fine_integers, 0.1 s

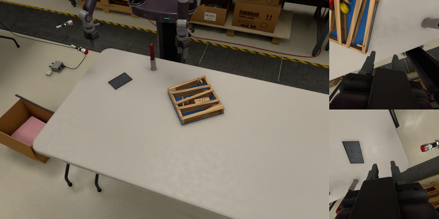R 462 -350 226, 0 0 -100, -37 -93 0, 38. L 380 247 222, 0 2 -100, -63 -78 -2, 50. Base. Camera 1702 611 1372, -58 -23 -78, -31 95 -4
46219,-35037,22634,-30842,5952,69,3772,37962,24701,22177,-29444,10357,85,4958,0,0,0

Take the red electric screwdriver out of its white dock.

46225,-35043,22632,-30843,5950,60,3772,37320,20002,24509,-29702,9870,97,5758,3,-2,0
